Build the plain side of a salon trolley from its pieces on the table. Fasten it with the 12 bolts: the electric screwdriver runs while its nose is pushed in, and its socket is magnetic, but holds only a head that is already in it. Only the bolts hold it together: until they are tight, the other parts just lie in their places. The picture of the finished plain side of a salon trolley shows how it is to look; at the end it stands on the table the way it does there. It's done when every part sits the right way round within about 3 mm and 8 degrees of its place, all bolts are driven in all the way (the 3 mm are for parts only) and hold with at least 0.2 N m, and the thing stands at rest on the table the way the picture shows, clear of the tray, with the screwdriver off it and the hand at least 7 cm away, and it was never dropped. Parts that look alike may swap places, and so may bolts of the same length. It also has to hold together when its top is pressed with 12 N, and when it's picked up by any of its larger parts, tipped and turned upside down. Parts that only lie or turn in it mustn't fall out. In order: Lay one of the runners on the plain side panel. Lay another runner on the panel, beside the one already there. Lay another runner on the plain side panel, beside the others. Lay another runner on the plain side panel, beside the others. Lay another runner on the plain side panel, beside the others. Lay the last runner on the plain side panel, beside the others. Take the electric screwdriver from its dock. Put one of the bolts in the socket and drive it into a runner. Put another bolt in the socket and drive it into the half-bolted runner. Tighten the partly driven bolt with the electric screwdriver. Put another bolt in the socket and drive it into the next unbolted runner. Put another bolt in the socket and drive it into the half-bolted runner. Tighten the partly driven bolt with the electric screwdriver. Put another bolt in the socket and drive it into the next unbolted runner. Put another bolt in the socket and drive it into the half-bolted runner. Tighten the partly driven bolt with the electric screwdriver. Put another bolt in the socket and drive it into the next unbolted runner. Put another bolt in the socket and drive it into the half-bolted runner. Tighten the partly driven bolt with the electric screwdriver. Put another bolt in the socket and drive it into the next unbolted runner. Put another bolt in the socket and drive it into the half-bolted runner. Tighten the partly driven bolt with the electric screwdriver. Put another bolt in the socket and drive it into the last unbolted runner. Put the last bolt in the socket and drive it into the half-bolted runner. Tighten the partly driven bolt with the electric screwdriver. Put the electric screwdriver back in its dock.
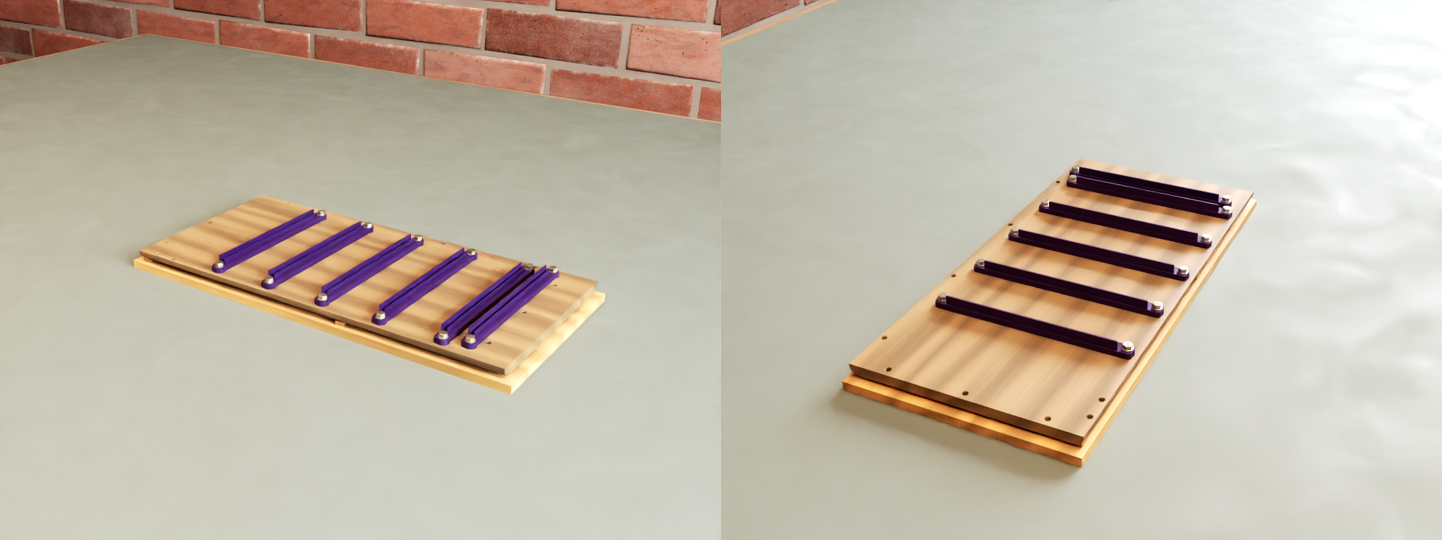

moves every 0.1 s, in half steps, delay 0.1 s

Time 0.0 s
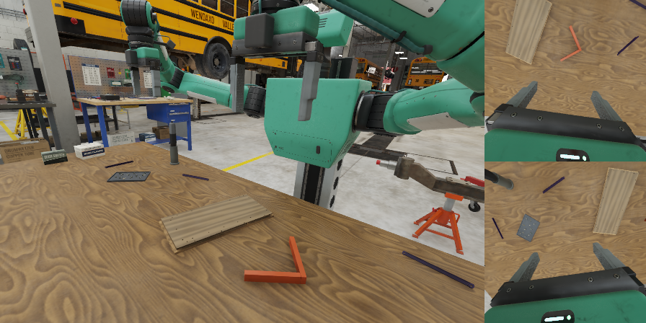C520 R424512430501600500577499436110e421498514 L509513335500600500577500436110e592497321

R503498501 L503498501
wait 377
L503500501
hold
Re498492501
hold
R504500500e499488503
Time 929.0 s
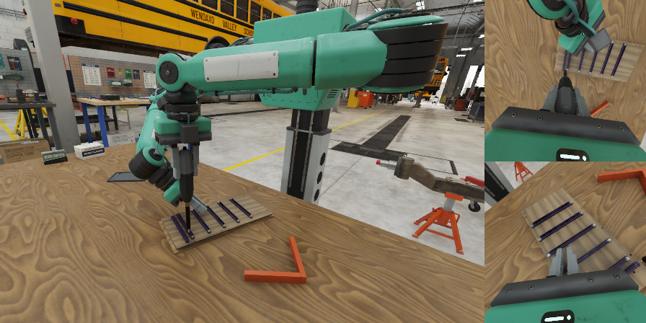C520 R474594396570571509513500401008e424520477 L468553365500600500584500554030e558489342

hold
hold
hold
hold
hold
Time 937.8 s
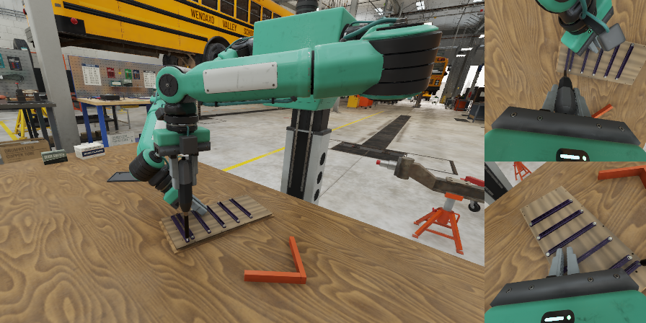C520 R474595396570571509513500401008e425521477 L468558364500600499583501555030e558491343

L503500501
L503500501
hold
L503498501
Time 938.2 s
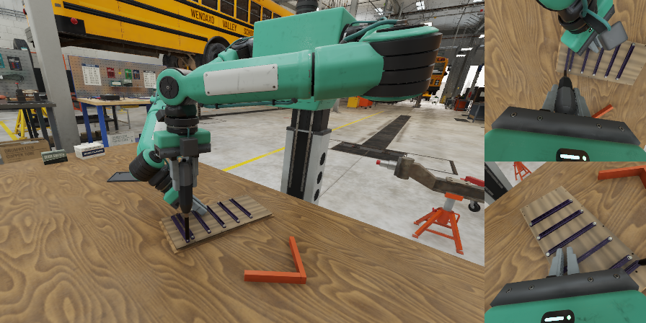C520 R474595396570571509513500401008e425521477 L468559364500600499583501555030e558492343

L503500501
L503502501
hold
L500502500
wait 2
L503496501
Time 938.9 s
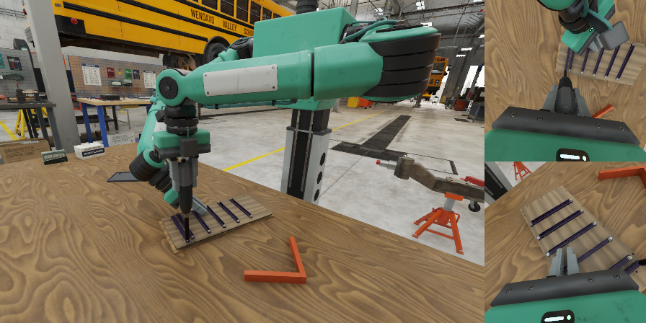C520 R474595396570571509513500401008e425521477 L468559364500600500583500555030e558492343

hold
hold
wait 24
L501498502
hold
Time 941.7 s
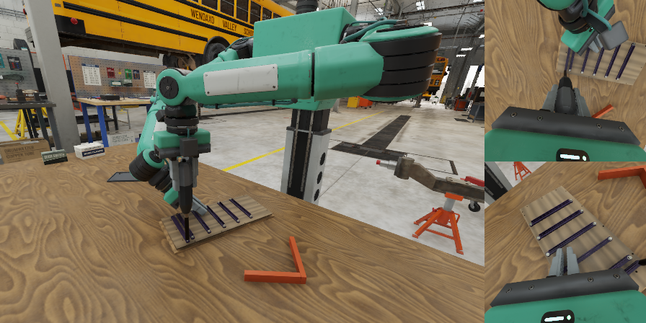C520 R474595396570571509513500401008e425521477 L468559364500600499583501555030e558492343

L499500503
L499498503
L499498503
L499498503
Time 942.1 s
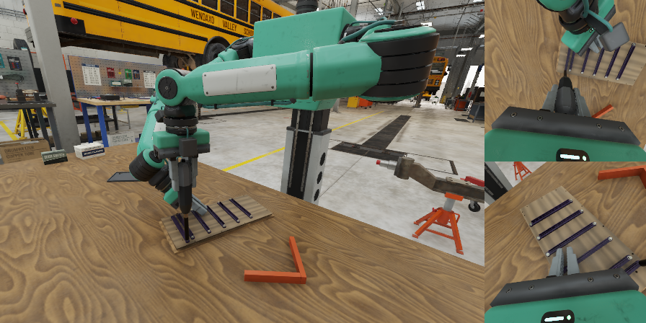C520 R474595396570571509513500401008e425521477 L467559364500600499583500555030e557492343

L499498503
L499498503
L501498502
L504500500
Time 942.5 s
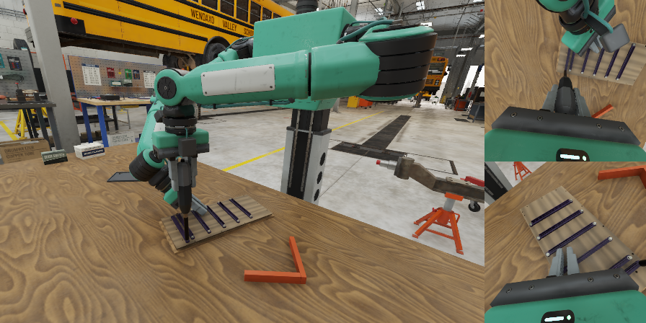C520 R474595396570571509513500401008e425521477 L467559364500600499583500555030e557491343

L504498500
hold
L503498501
hold
hold
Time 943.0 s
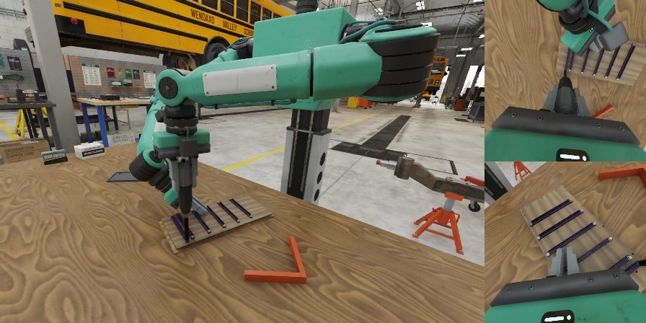C520 R474595396570571509513500401008e425521477 L467559364500600499583501555030e557492343

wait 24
L502500499
hold
L504500498
hold
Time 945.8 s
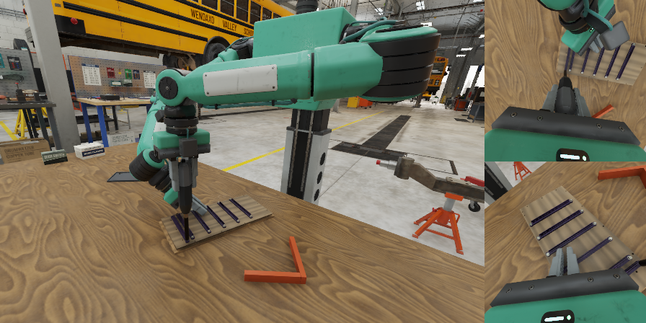C520 R474595396570571509513500401008e425521477 L467559364500600500583500555030e558492343

L504500498
hold
hold
L501500502
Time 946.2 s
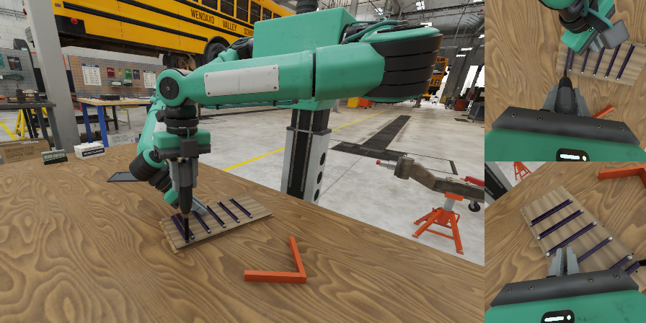C520 R474595396570571509513500401008e425521477 L468559364499600500583501555030e558492343

L502500504
hold
L501500502
hold
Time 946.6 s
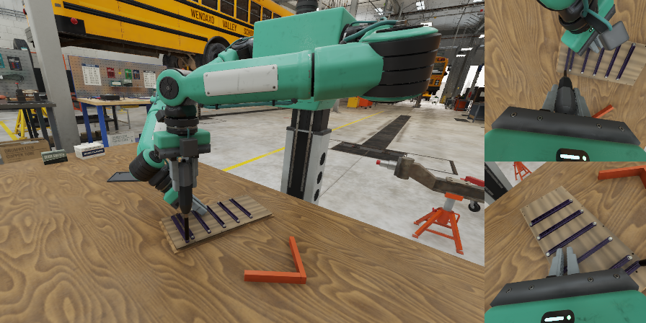C520 R474595396570571509513500401008e425521477 L468559364499600499583501555030e558492343

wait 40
R501500502
R503504501 L501502502
R503506501 L501504502
L501508502
L503510501
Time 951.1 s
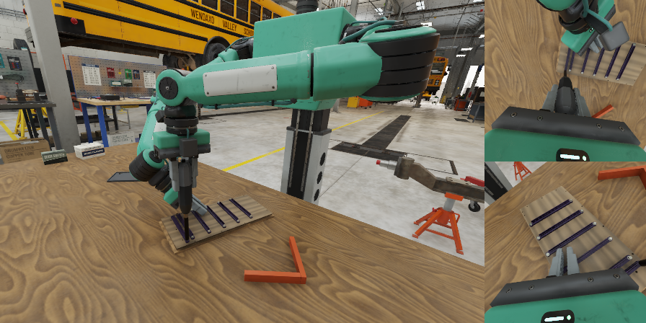C520 R474595396570570509513500401008e425521477 L467560364500600499583501555030e557492343

hold
L503506501
hold
hold
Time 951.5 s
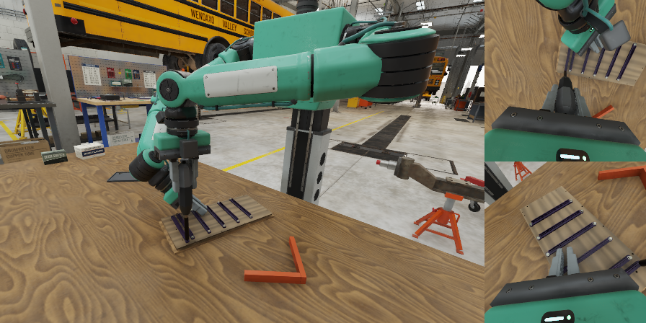C520 R474595396571570509513500401008e425521477 L468560364499600499583501555030e558492343

L503506501
hold
hold
hold
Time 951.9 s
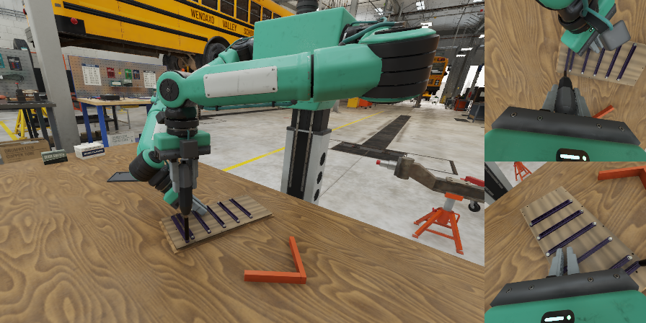C520 R474595396571570509513500401008e425521477 L468560364499600499583501555030e558492343

hold
hold
L503506501
hold
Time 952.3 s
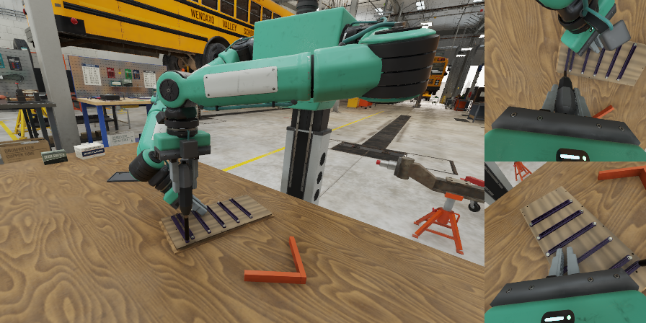C520 R474595396571570509513500401008e425521477 L468560364499600499583501555030e558492343

hold
L503506501
hold
hold
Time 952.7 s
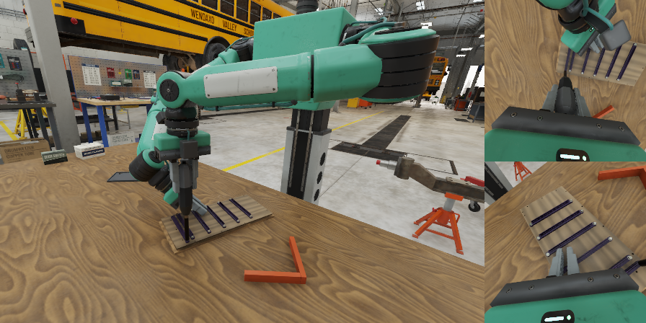C520 R474595396571570509513500401008e425521477 L468560364499600499583501555030e558492343

L503506501
hold
L501506502
hold
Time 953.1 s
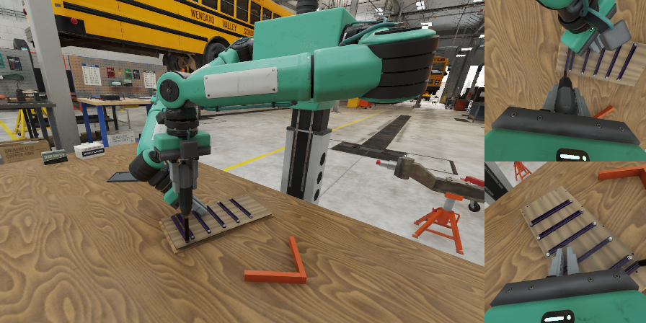C520 R474595396571570509513500401008e425521477 L468561364499600499583501555030e558492343

hold
L502506499
hold
L503504501
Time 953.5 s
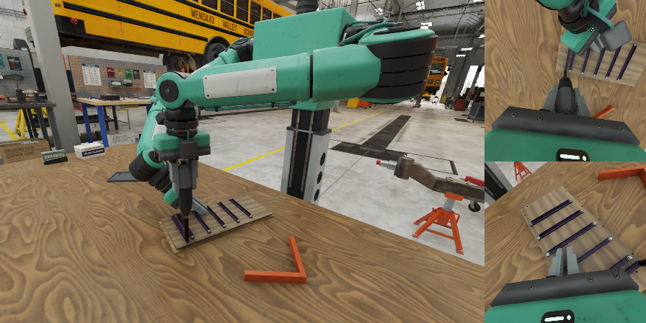C520 R474595396571570509513500401008e425521477 L467561364500600499583501555030e557492343

L503496501
L503492501
hold
hold
